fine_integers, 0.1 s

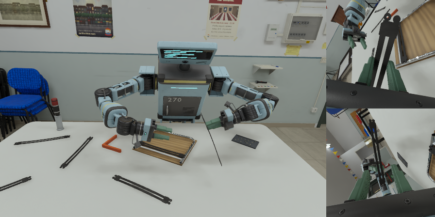R 572 -115 200, 0 98 -20, -31 -20 -93, 44. L 499 94 210, 0 -93 -36, -42 32 -85, 27. Base. Camera 1350 -160 654, -92 2 -38, 1 100 2
57208,-11539,20040,-17613,2764,2301,4397,49940,9448,21039,5119,-23494,16199,2661,0,0,0

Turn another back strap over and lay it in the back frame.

58519,-9169,19277,-15998,3778,3509,4396,48374,5435,23632,5199,-21421,17778,1704,3,5,0
